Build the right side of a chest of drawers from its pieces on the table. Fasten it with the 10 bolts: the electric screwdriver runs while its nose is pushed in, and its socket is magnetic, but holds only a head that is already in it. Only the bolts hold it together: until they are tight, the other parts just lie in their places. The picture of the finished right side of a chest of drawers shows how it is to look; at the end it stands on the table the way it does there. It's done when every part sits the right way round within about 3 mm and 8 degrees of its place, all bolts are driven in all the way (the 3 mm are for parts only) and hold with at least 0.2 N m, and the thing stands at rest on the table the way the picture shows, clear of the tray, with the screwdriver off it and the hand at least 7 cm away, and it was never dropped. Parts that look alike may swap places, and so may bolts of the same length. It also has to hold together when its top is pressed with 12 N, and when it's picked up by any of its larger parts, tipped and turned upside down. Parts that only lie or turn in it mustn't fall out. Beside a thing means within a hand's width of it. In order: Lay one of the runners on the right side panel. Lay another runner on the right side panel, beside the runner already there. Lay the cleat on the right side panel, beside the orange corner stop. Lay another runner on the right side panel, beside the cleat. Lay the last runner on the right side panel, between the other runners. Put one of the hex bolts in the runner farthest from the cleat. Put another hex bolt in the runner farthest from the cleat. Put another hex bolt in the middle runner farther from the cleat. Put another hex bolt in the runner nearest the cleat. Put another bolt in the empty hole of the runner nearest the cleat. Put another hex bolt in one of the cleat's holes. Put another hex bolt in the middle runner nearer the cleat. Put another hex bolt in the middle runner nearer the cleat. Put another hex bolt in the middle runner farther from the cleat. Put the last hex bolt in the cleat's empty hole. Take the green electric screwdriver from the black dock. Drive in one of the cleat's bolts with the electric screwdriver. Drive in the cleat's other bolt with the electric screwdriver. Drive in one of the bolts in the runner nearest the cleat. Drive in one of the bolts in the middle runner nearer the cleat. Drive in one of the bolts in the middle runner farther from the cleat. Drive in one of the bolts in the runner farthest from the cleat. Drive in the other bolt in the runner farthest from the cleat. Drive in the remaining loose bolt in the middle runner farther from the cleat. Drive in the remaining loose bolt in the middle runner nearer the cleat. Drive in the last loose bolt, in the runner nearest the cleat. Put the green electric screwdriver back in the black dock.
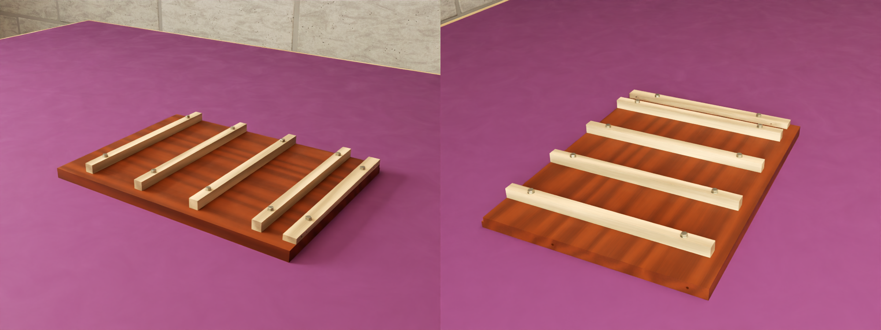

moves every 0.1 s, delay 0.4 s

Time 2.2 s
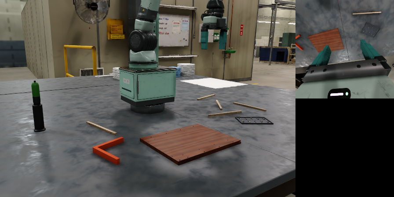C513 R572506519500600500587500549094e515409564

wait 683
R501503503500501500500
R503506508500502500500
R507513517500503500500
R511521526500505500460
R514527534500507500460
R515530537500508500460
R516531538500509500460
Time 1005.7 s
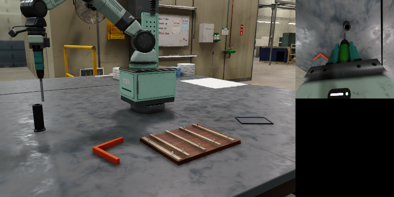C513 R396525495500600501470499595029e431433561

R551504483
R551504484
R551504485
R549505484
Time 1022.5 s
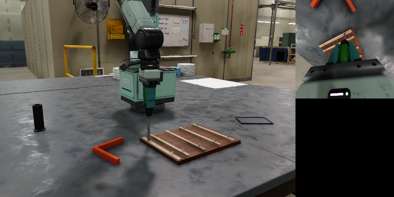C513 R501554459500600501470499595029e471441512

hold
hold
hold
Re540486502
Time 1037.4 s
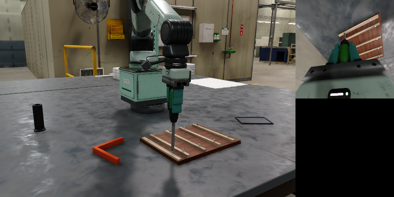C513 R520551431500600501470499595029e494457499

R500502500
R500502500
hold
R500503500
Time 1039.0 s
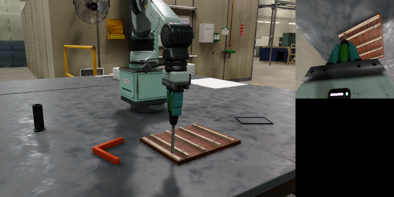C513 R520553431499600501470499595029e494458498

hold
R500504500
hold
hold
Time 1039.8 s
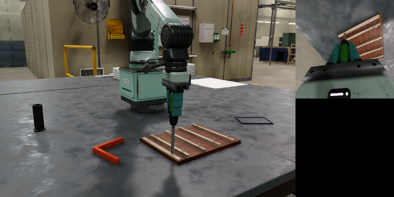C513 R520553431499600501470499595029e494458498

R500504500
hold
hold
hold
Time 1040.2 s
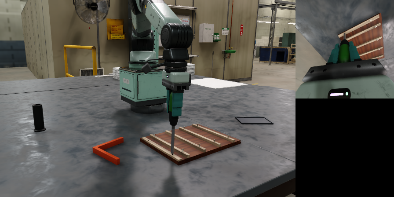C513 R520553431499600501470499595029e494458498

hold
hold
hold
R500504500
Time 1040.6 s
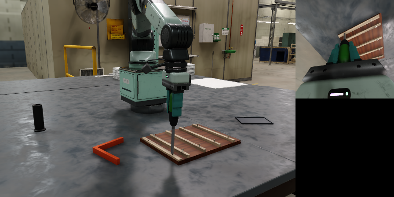C513 R520553431499600501470499595029e494458498

hold
hold
hold
hold
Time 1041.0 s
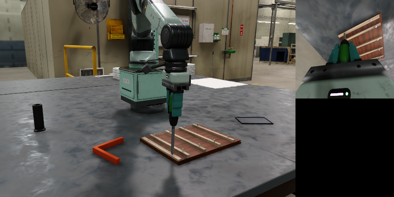C513 R520553431499600501470499595029e494458498

hold
hold
R500504500
hold
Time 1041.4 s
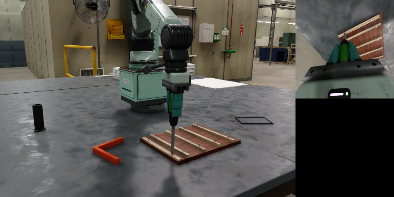C513 R520554431499600501470499595029e494458498

hold
hold
hold
hold
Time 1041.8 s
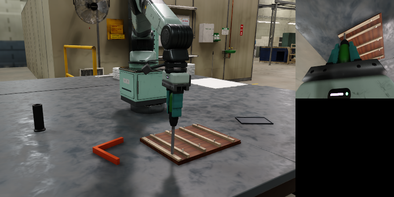C513 R520554431499600501470499595029e494458498

R500504500
hold
hold
hold
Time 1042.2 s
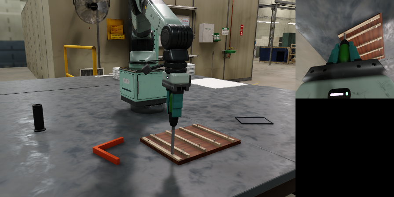C513 R520554431499600501470499595029e494458498

hold
hold
R500504500
hold
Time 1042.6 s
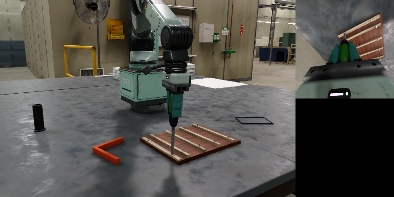C513 R520554431499600501470499595029e494458498

hold
hold
hold
hold
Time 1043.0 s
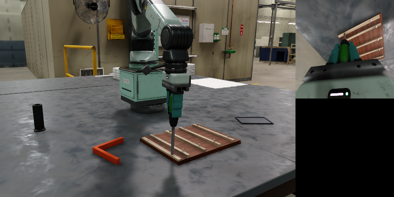C513 R520554431499600501470499595029e494458498

hold
R500504500
hold
hold
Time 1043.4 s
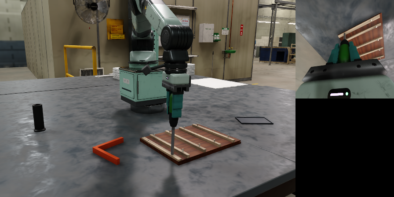C513 R520554431499600501470499595029e494458498

hold
hold
hold
hold
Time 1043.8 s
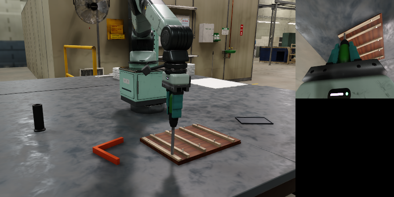C513 R520554431499600501470499595029e494459498

hold
hold
Re515496502
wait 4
R500502500
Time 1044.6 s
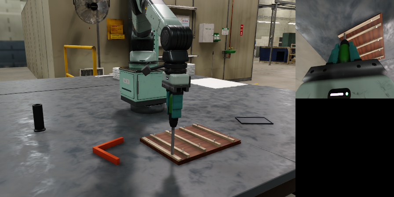C513 R520554431500600501470499595029e498457499

R500499500
R500498500
R500498500499499500500
R500497500499494500500
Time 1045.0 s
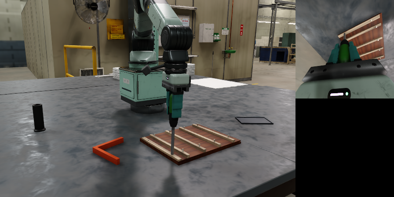C513 R520554431499600501470499595029e498457499

R500496499500491500500
R500496499500498500500
R501497499499507500500
R501498500500507500500
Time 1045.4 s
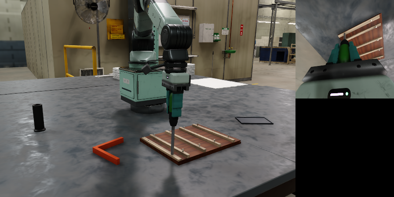C513 R520554431500600500466499594029e498456499

R500498500500503500500
hold
hold
hold
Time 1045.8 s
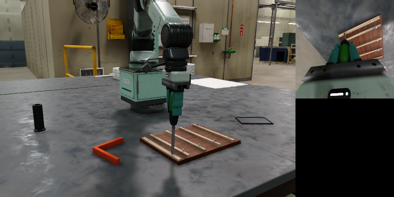C513 R521553430500600500469500595029e498456499

hold
hold
hold
hold
hold
hold
hold
R500499500
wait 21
R501497500
R503491500
R509487502
R517487506
R521492508
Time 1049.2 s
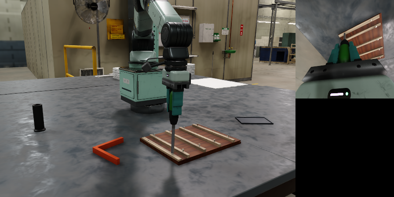C513 R521552430500600500470500595029e498456499

R517500506
R510504504
hold
hold
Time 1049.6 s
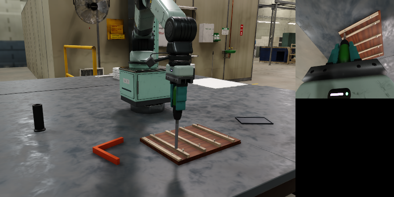C513 R526548432500600500470500595029e501453501

hold
hold
hold
hold
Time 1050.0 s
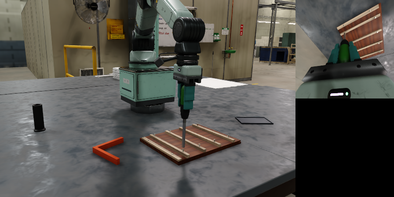C513 R530549434500600500470500595029e503453501

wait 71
R500500500
R500502500
R500503500
R500503500
R500502500
R500502500
R500502500
R500502500
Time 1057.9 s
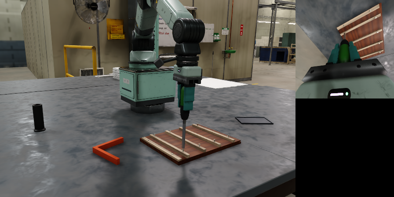C513 R530550434500600500470500595029e503454501

R500503500
R500504500
R500504500
R500504500
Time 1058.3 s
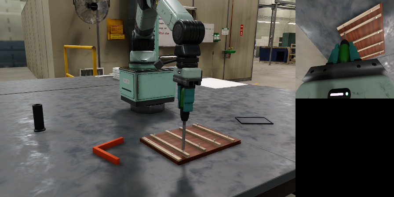C513 R530550433499600500470500595029e503454501

R500505500
hold
R499505500
R500505501500500499500
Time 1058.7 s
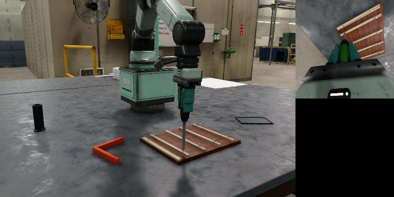C513 R530551433499600500470500595029e503454501

hold
R500505500
hold
hold
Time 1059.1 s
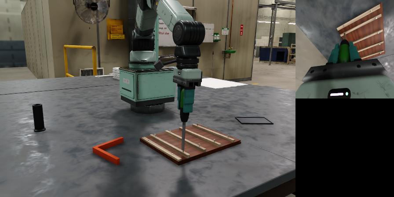C513 R529551433499600501470499595029e503455500

hold
hold
hold
hold
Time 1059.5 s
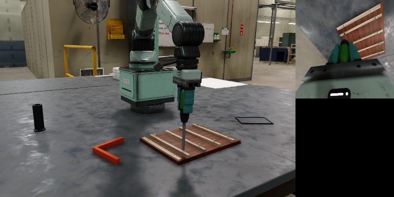C513 R529552433500600500470500595029e503455500

R500504500
hold
R500504501
hold
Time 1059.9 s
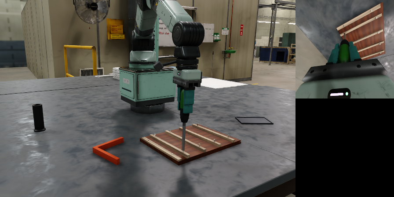C513 R529552433500600500470500595029e503455500

hold
R500504500
hold
hold
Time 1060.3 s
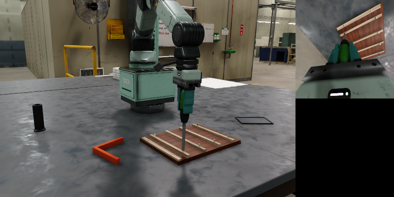C513 R529552433500600500470500595029e503455500

hold
hold
hold
R500504501
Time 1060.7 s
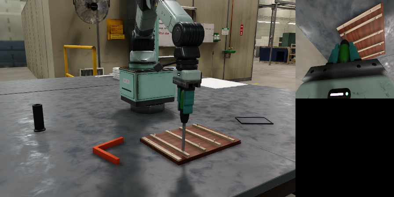C513 R529552433500600500470500595029e503455500

hold
hold
hold
R500504500
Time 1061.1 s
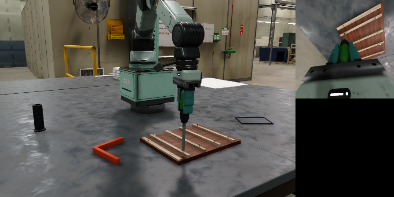C513 R529552433500600500470500595029e503455500

hold
hold
hold
hold
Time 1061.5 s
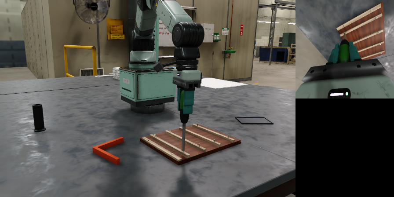C513 R529552433500600500470500595029e503455500

hold
R500504501
hold
hold
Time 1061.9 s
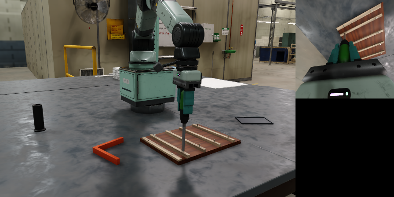C513 R529552433500600500470500595029e503455500

hold
R500504500
hold
hold
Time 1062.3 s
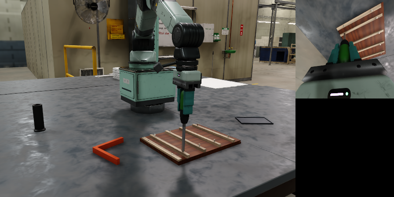C513 R529553433500600500470500595029e503455500

hold
hold
hold
R500504501
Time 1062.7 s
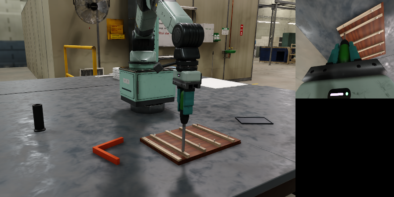C513 R529553433500600500470500595029e503455500

hold
hold
hold
R501504500
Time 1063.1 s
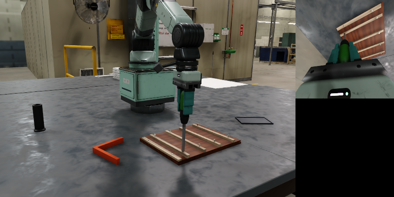C513 R529553433500600500470500595029e503455500

hold
hold
hold
hold
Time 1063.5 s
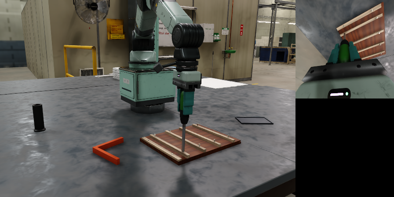C513 R529553433500600500470500595029e503455500

R500504501
hold
hold
hold
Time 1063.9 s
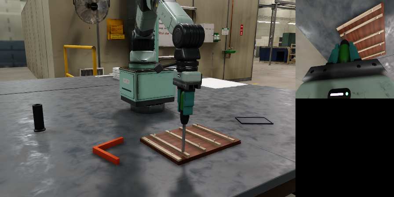C513 R529553433500600500470499595029e503456500

hold
R500504500
hold
hold
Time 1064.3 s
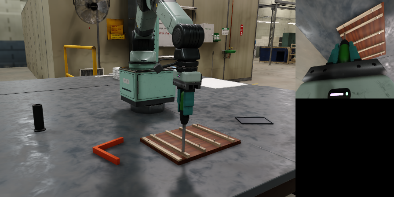C513 R529553433500600500470500595029e503455500

hold
hold
hold
hold
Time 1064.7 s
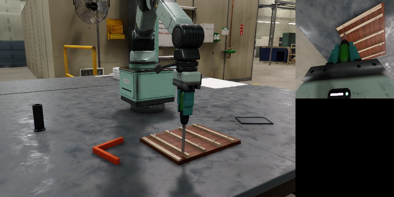C513 R529553433500600500470500595029e503456500

hold
hold
hold
R501503501
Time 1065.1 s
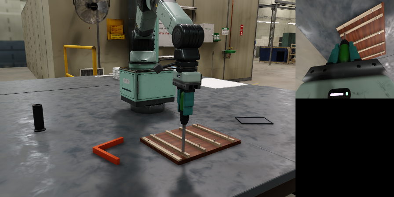C513 R529553433500600500470500595029e503456500

R501501500
R501499500
R501498500
R501498501500498500500
R501497501500493500500
R500496500500493499500
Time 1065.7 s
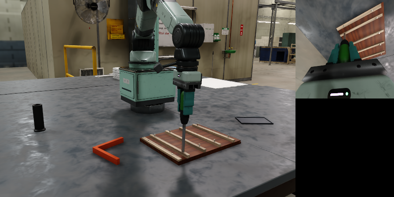C513 R529553433500600501470499595029e503455500

R500496500501501499500
R500497500501507500500
R500498500500506500500
hold
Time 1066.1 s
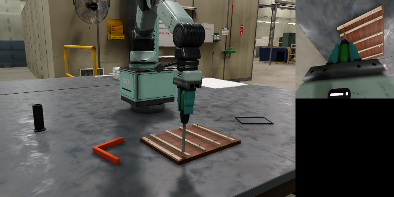C513 R530552434500600500463500593029e502455500

hold
R500499500
hold
hold
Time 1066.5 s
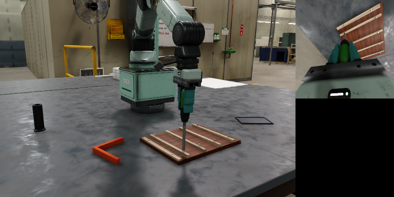C513 R530551433500600500470500595029e503454500

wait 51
R501496501
R504492503
R513488509
R524487517
R528491520
R528497520
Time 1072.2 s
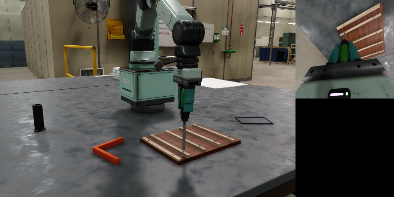C513 R530550434500600500470500595029e503453501

R521503515
R513506508
R506506504
R502503501
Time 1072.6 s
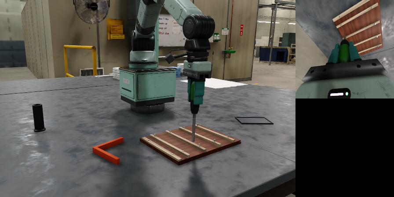C513 R541546442500600500470500595029e508448505

hold
hold
hold
hold
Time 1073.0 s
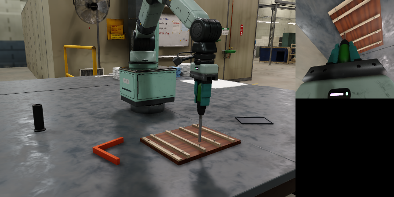C513 R545549444500600500470500595029e510448505

R500499500
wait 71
R500501500
R500502500
R500503500
R500502500
R500502500
hold
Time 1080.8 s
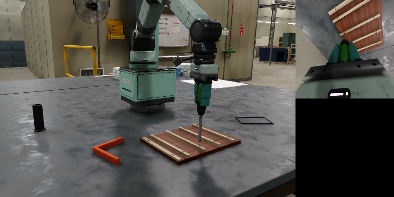C513 R545549444500600500470500595029e510449505

R500501500
R500502500
R500503500
R500504500
